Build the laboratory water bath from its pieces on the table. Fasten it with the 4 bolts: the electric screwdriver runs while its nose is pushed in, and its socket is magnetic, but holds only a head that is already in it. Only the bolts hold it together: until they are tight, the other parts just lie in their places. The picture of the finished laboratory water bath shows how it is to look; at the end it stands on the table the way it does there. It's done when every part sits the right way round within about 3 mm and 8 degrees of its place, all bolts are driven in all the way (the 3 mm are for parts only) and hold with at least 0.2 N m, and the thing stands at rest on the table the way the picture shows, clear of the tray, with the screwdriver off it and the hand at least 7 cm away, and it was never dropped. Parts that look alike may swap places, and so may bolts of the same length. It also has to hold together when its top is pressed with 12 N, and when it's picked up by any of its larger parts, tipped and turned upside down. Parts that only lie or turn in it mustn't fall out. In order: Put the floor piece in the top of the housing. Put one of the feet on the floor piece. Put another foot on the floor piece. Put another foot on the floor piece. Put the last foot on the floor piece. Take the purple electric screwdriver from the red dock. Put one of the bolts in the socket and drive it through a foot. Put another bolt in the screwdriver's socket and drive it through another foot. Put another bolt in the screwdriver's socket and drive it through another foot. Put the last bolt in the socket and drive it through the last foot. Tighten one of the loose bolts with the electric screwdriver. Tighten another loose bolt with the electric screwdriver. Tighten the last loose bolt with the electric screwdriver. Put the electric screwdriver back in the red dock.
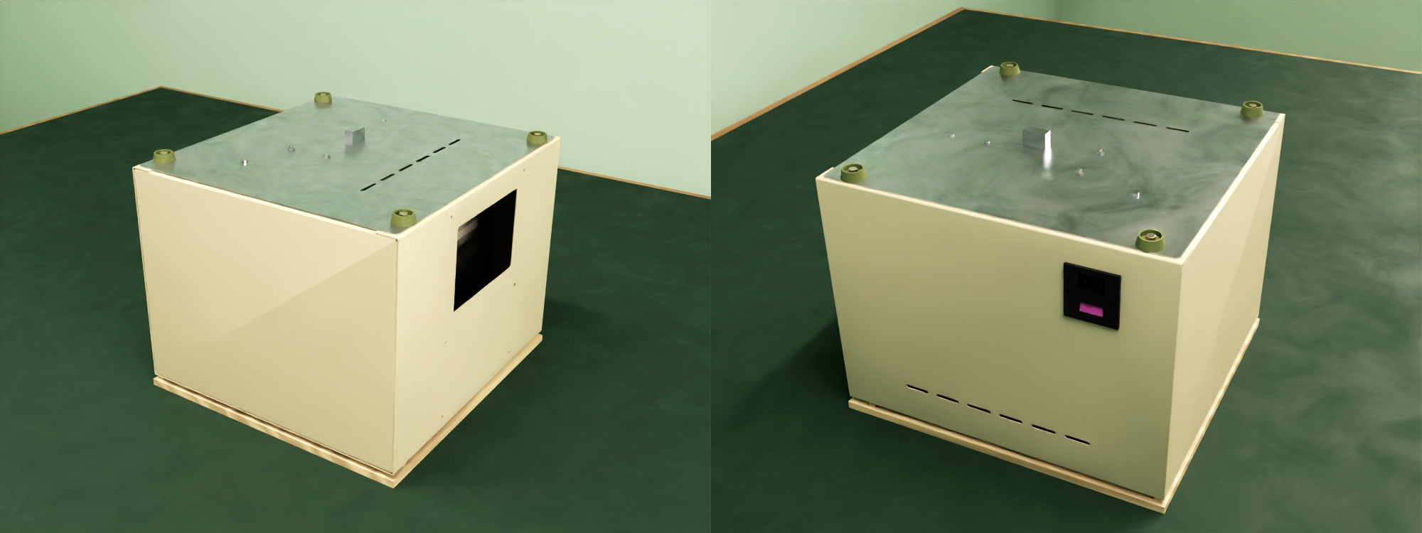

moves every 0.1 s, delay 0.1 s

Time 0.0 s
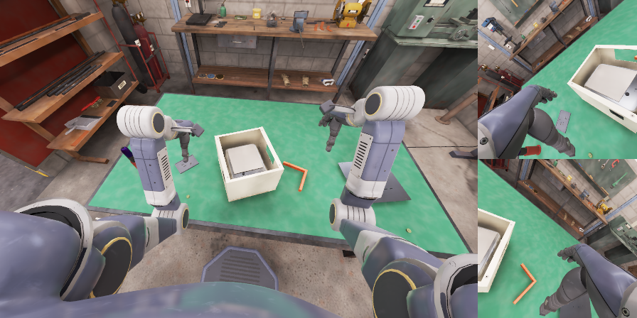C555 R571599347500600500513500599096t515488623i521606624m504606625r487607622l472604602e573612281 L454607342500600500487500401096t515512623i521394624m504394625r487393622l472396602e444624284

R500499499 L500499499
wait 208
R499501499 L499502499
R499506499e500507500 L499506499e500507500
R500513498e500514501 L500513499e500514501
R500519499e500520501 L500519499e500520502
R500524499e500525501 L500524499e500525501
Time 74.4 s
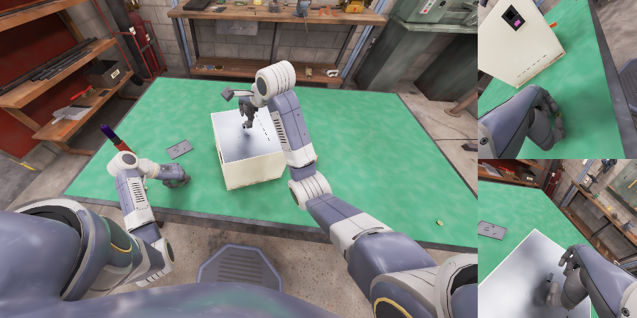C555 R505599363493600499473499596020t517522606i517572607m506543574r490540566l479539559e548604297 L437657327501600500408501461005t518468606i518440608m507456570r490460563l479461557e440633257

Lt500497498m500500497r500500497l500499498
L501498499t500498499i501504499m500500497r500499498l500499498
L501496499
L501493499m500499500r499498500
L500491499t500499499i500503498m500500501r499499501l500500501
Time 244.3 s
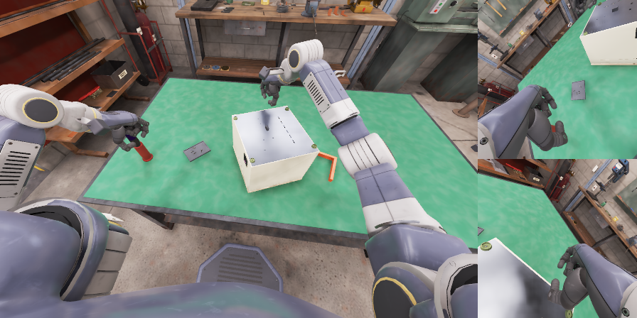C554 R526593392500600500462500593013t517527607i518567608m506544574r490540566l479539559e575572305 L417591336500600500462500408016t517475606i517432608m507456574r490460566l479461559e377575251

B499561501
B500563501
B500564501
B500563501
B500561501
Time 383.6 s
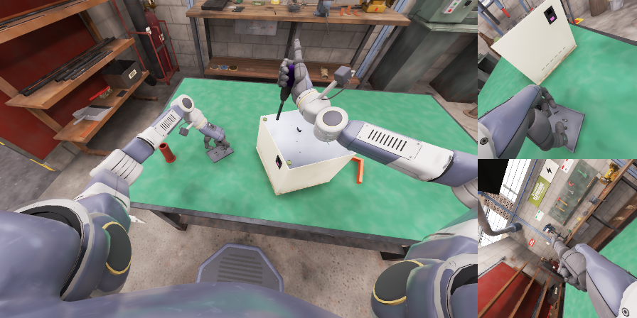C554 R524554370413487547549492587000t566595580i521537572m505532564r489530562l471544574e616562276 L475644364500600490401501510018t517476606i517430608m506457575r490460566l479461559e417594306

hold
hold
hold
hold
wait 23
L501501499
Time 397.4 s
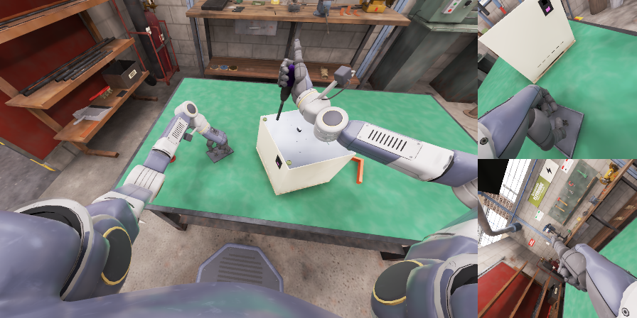C554 R524554370413487547549492587000t566595580i521537572m505532564r489530561l471544574e616562276 L478648364499600491401500510006t518468607i518438608m506457574r490459566l479461559e430606302

L499487499
L499491499
hold
hold
hold
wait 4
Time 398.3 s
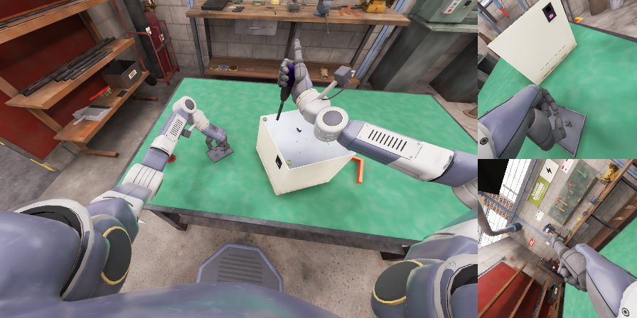C554 R524554370413487547549492587000t566595580i521537572m505532564r489530561l471544574e616562276 L477644364499600491401500510006t518468607i518438608m506457574r490459566l479461559e429605303

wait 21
Lt500501500i500499500
L499500499500502500500
L497500500500504500500
L494501502500507500500t499503500i499498500
L491502503501509500500t500501500i500499500
L490503504501510500500t499503500i499497500
L491503503500509500500t500501500i500499500
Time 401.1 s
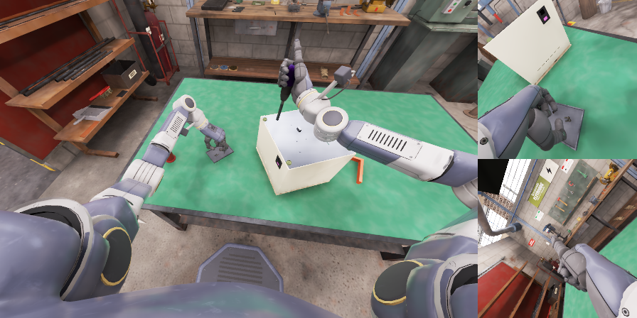C554 R524554370413487548549492587000t566595580i521537572m505532564r489530561l471544574e616562276 L475645365499600491402500520009t517470606i518436608m506456574r490459566l479461559e430602305

L493502502500507500500t500503500i499497500
L495500501500505500500
L497499500500503500500
L498499499
hold
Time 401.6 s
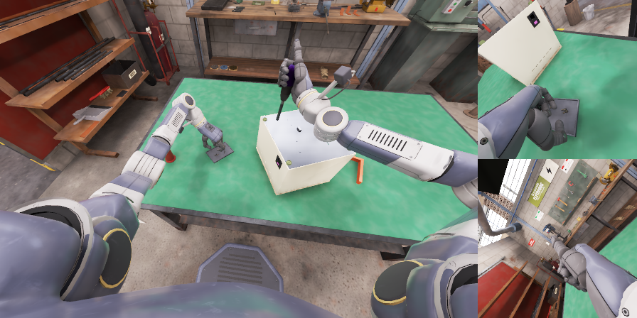C554 R524554370413487548549492587000t566595580i521537572m505532564r489530561l471544574e616562276 L471646367498600491405501531014t517473606i517433608m506456574r490459566l479461559e431598309

hold
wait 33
L498498498501501500500i500501500
L494492494502503501500
L488486489504506503500t500499500
Rr500501497 L484481484505511504500t500496499i500503499m500500499r500500499l500500499
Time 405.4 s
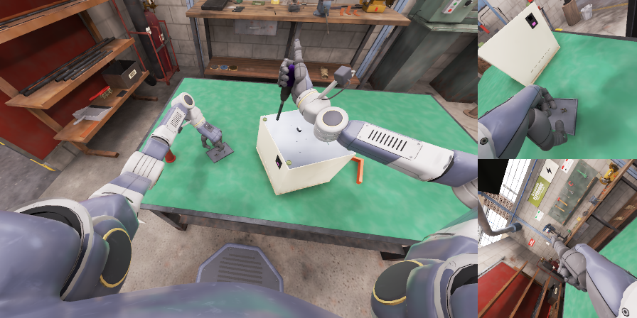C554 R524554370413487547549492587000t566595580i521537572m505532564r489530561l471544574e615562276 L470645366497600493406500533014t517473607i517433608m506456574r490459566l479461559e430599308

L485482483503515504500t501495498i501504498m500500497r500500497l501500497
L493491488501517502500t501495498i501505498m500500497
L501500495499518501500t500498499i500503499m500500497r500500497l501499497
L509509502497519500500t500497500i500503500m500500497r500500497l500500497
L514513508496518499500m500500497l500500498
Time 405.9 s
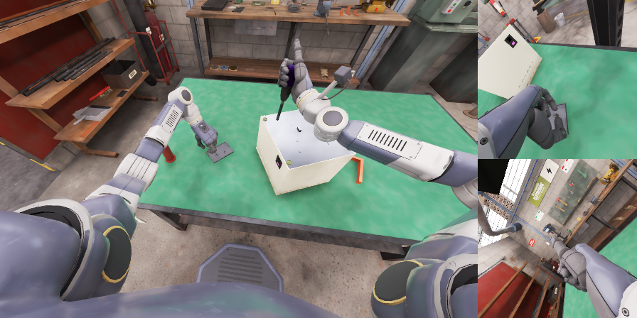C554 R524554370413487547549492587000t566595580i521537572m505532564r489530561l471544574e616562276 L465639360491600500418493558006t518468605i518438606m506457571r490459563l479461556e427598308

L515514509496515498500t500502502i500498502m501500500r500500499
L514511507497512498500m500500506r500500505l500500505
L510508504498509499500
L506505502499506499500
hold
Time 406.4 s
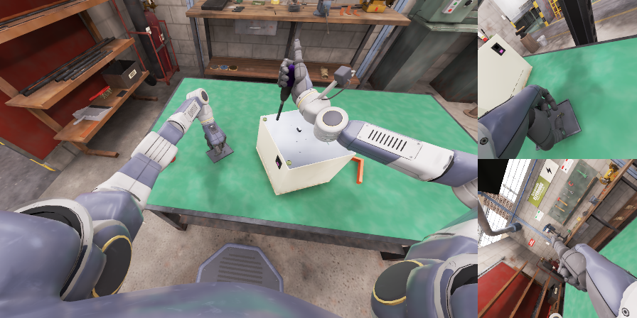C555 R524554370413487548549492587000t566595580i521537572m505532564r489530561l471544574e615562276 L472646364493600495436500577007t518469607i518436608m506457573r490460565l479461558e443587317

hold
hold
hold
hold
hold
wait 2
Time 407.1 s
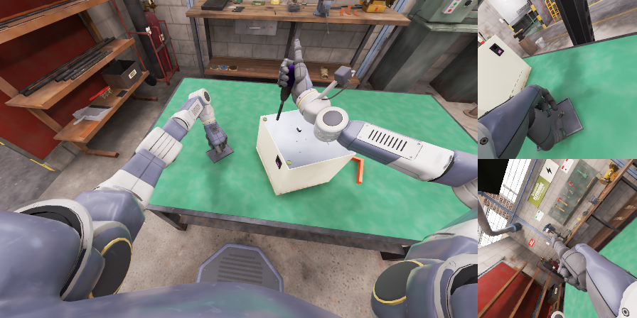C554 R524554370413487547549492587000t566595580i521537572m505532564r489530561l471544574e615562276 L473647365494600495438501579008t518469607i518436608m506457574r490460566l479461559e445585318

hold
hold
hold
hold
L500499498
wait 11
L500500497
L501502496
L502504496
L502504495
L502504495
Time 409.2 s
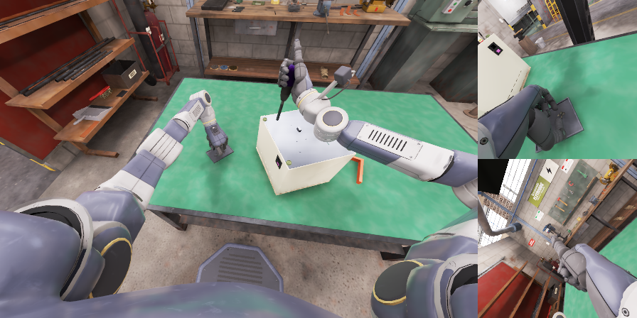C554 R524554370413487547549492587000t566595580i521537572m505532564r489530561l471544574e616562276 L473648364494600495438501579008t518469607i518436608m506457574r490460566l479461559e445586318

L501504496
L501504496
L501504496
L501503496
L501503497
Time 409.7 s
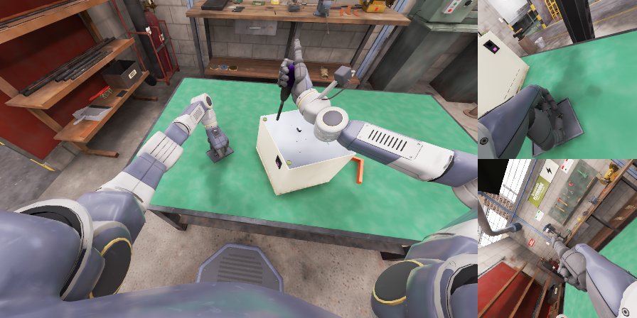C554 R524554370413487547549492587000t566595580i521537572m505532564r489530561l471544574e615562276 L474651363494600495438500579008t518469607i518436608m506457574r490460566l479461559e445588317

L500503498
L500503498
L499504498
L499504498
L499499498
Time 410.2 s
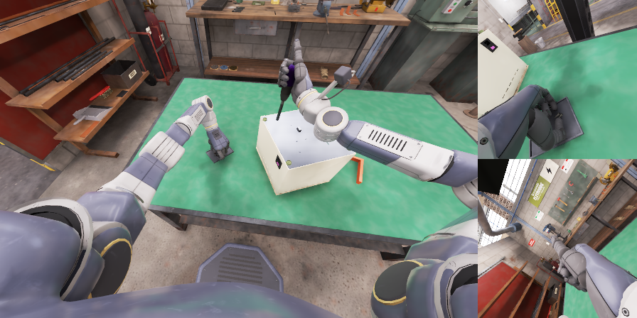C554 R524554370413487547549492587000t566595580i521537572m505532564r489530561l471544574e615562276 L475653363494600494438501579008t518469607i518437607m506457574r490460566l479461559e446588317

Li499500501
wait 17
Li500500499
hold
hold
hold
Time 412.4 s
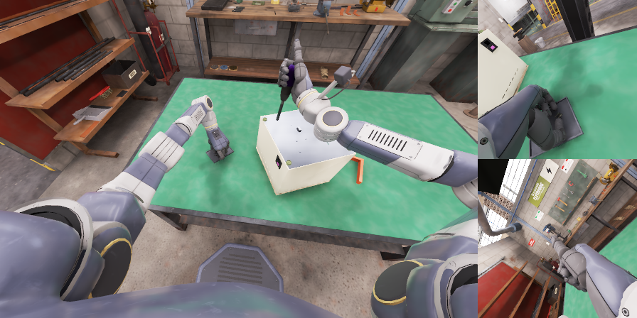C554 R524554370413487547549492587000t566595580i521537572m505532564r489530561l471544574e615562276 L474653363494600495438501579008t518469607i518437608m506457574r490460566l479461559e446588317

hold
Li500500501
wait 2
Lt500495499i501505500
Lt500497499i500502499m500500499
Lt500495498i500504498m500500497r500500497l500500498
Lt500495498i500504498
Lm500500497r500500497l501500497
Lm500500497r500500497l501499497
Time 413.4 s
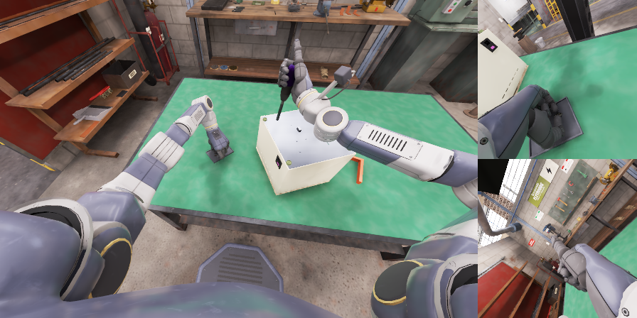C554 R524554370413487547549492587000t566595580i521537572m505532564r489530561l471544574e615562276 L474653363494600495438501579000t518463605i519442606m506457572r490460563l479461558e446588317

L500500498t500498500i500502500m500500497
Li500502500m500500497r500500497l500500498
L499501498t500504502i500498502m500500503r500500502l500501502
L499501498t499505502i499497502m500500503
Lt499505503
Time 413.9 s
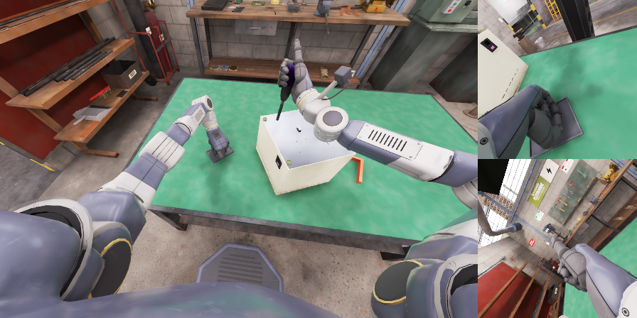C554 R524554370413487547549492587000t566595580i521537572m505532564r489530561l471544574e615562276 L475653363494600495438501579000t518462605i519443607m506457570r491460561l479461556e446588317

L499500498i499497502m500500502r500500502l500500502
Lt501500500i500499501m500500503r500500503l500500502
Lt501496498i501502499m500500501r500500501l500500501
Lt501494497i501504498m500500497r499499498l500499498
Lt500494497i500505498r500500497l501500497
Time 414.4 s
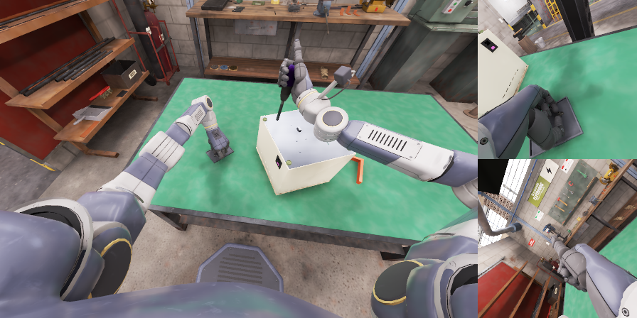C554 R524554370413487547549492587000t566595580i521537572m505532564r489530561l471544574e615562276 L474653363494600494438501579000t518464606i519443607m506457573r490460565l479461559e446588317

Li500503499m500500497r500500497l501500497
Lm500500497r500500497l500500498
Li500501500m500500497r500500497l500500498
Lt500498500i500502500m500500497r500500497l500500498
Lm500500497r500499497l500499498
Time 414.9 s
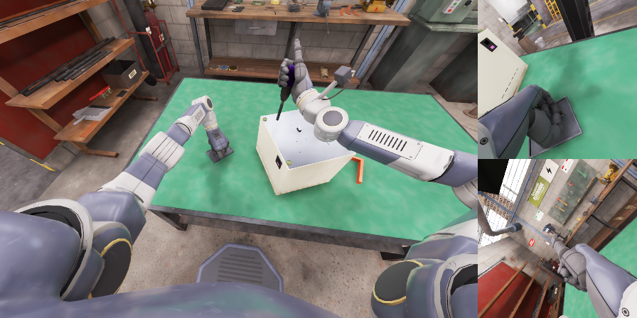C554 R524554370413487547549492587000t566595580i521537572m505532564r489530561l471544574e615562276 L474653363494600495438501579000t518459604i519446606m507457567r490460560l479461554e446588317

Li500503499m500500497l500499498
Lt500498500m500499498
Lt500497500r499499498l500499499
Lm500499499l500499499
Lm500499499
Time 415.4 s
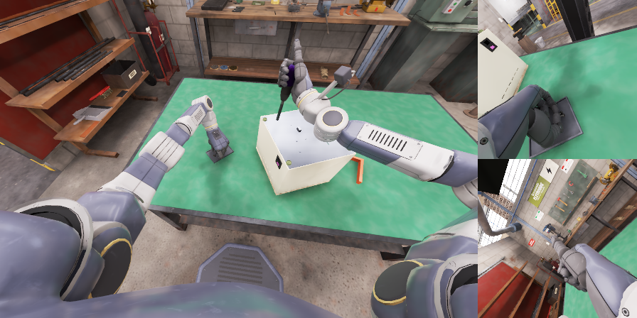C554 R524554370413487547549492587000t566595580i521537572m505532564r489530561l471544574e615562276 L474653363494600495438500579000t518459604i519447606m507456564r490458557l478459552e446588317

Li501504499r500499499l500499499
hold
hold
Lt501497499
Li500504498
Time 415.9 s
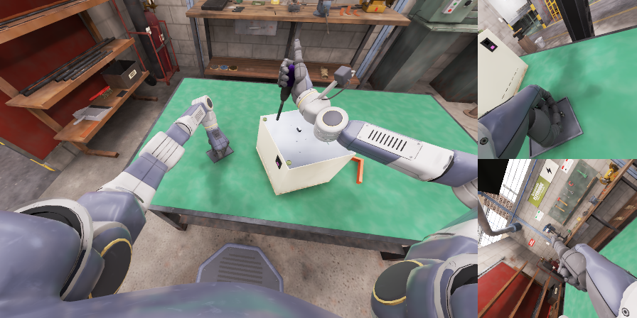C554 R524554370413487547549492587000t566595580i521537572m505532564r489530561l471544574e615562276 L474653363494600495438500579000t518458605i520447607m507455563r490457556l478458551e446588317

hold
L499501498
hold
hold
hold
hold
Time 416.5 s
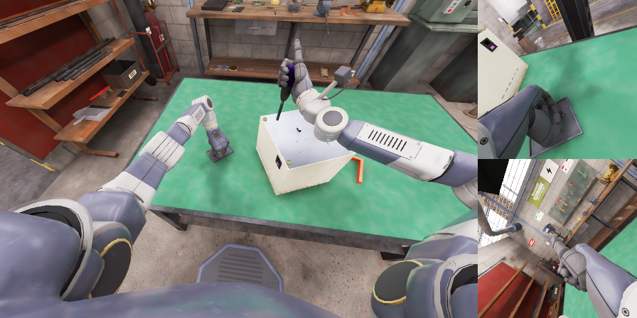C554 R524554370413487547549492587000t566595580i521537572m505532564r489530561l471544574e615562276 L474653363494600495438500579000t518458604i519447607m507455563r490457556l478458551e446588317

Le506502499
L499500498t500498500i500502499m500500501r500500501l501501501
L500499497m500500502r500500502l501501502
L499497497i500503499
L499496497t501497499i501504498
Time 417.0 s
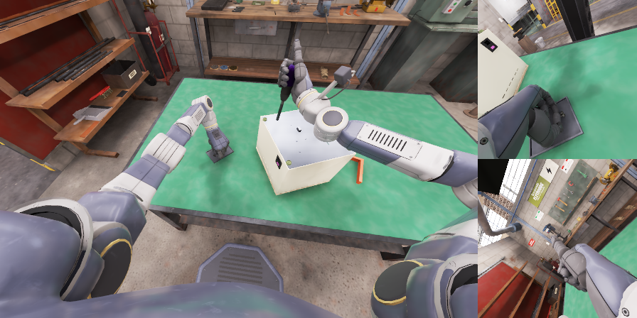C554 R524554370413487547549492587000t566595580i521537572m505532564r489530561l471544574e615562276 L474653363494600495438500579000t517458605i519447607m507455564r490457557l478459552e447589317

L500494498t501496498m500500499r500500499l500500499
L500493498i501505497
L500492498
Lr500499499l500499499
hold
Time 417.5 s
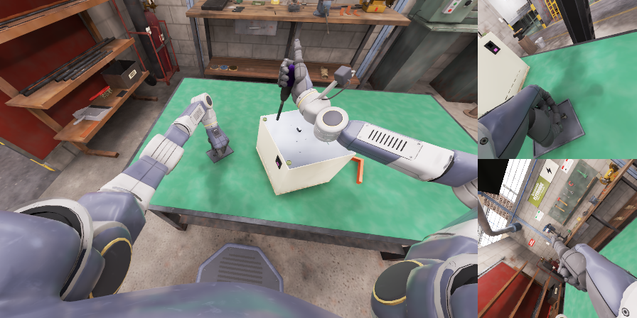C554 R524554370413487547549492587000t566595580i521537572m505532564r489530561l471544574e615562276 L474650363494600495438500579000t518458605i519448607m507455563r490458557l478459551e446590316

L499499498m500500499
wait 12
Lt501498499i501502498m500500502r500501501l501501501
Lt500504501i500497500m500501505r500500503l501502503
Lt500509502i499492500m500501509r500502508l501503506
Lt500510503i499491501m499499507r500502508l500501505
Lt500507501m499500506l500501503
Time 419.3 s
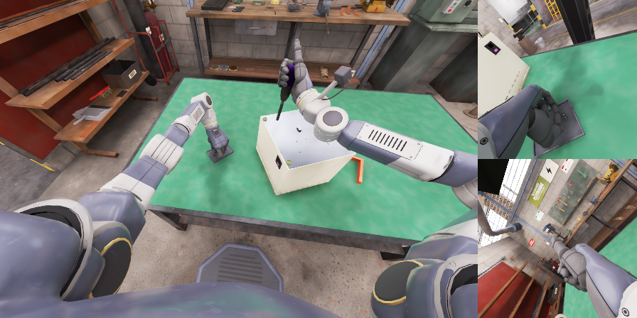C554 R524554370413487547549492587000t566595580i521537572m505532564r489530561l471544574e615562276 L474650363494600495438500579000t518462606i519444607m507456568r490458560l479460554e446590316

Li499497500m500500502r500501503l500500502
Lt500501499m500500502
Lm500500502l500500502
hold
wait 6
L500495498
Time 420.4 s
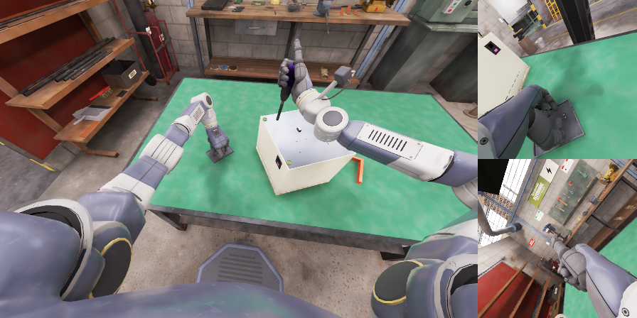C554 R524554370413487547549492587000t566595580i521537572m505532564r489530561l471544574e615562276 L474650363494600495438500579007t518468606i518437608m506456575r490460566l478461559e446590316

L500490498
L499487498
L499487498
L499491498
hold
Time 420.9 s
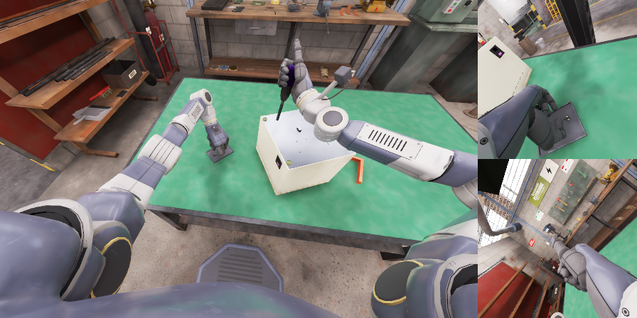C554 R524554370413487547549492587000t566595580i521537572m505532564r489530561l471544574e615562276 L474645363494600495438500579007t518468606i518437608m506456575r490460566l478461559e444590316

hold
hold
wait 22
Lt500503500i500497500
L496501499500498500500
L493504500500496500500t500503500
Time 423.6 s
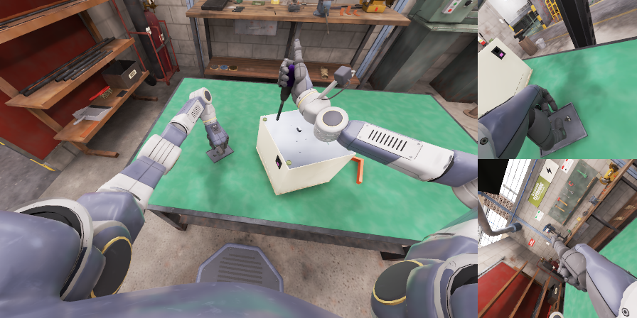C554 R524554370413487547549492587000t566595580i521537572m505532564r489530561l471544574e615562276 L474645363494600495438500578009t518470606i518436608m506456575r490460566l478461559e444590316

L492505500500496500500t499503500i499497500
L494503500500497500500
L496501499500498500500t500502500
hold
hold
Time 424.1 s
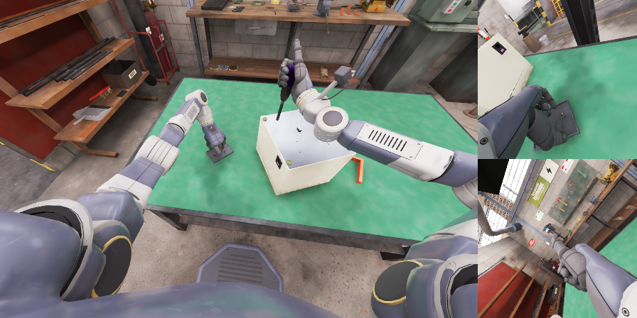C554 R524554370413487547549492587000t566595580i521537572m505532564r489530561l471544574e616562276 L471647363494600494433501575014t517473606i517432608m506456575r490460566l478461559e442590316

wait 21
L500500498
L501502497
L502503496
L502503497
L501504497
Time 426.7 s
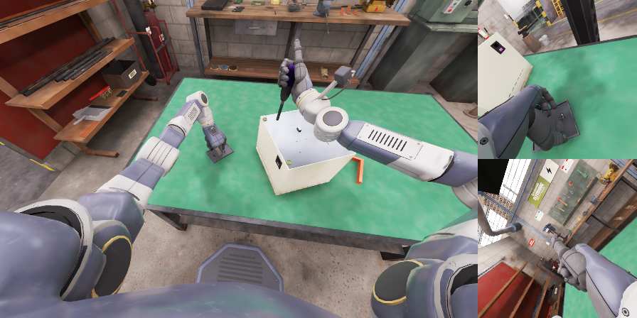C554 R524554370413487547549492587000t566595580i521537572m505532564r489530561l471544574e615562276 L472648363494600494434501575015t517474606i517432608m506456575r490460566l478461559e443591315

L501504496
L501504496
L501504497
L501504497
L501504497
